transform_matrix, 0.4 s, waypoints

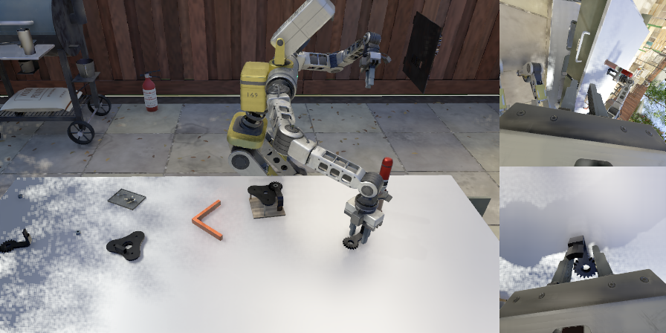R 353 -648 776, -1 0 -100, 75 -66 -1, 36. L 423 52 1004, 0 -72 -69, 17 -68 71, 21. Base. Camera 125 -1590 1685, -11 81 -58, 99 14 1
right matrix: 0.663 0.749 -0.006 0.353 0.749 -0.663 0.002 -0.648 -0.002 -0.006 -1.000 0.776; gripper: 0.036
left matrix: 0.985 0.172 0.002 0.423 0.121 -0.681 -0.722 0.052 -0.122 0.711 -0.692 1.004; gripper: 0.021
base: 0.000 0.000 0.000

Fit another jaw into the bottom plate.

right matrix: 0.667 0.745 -0.004 0.352 0.745 -0.667 0.002 -0.648 -0.001 -0.004 -1.000 0.773
left matrix: 0.985 0.172 0.002 0.423 0.120 -0.681 -0.722 0.052 -0.123 0.711 -0.692 1.003
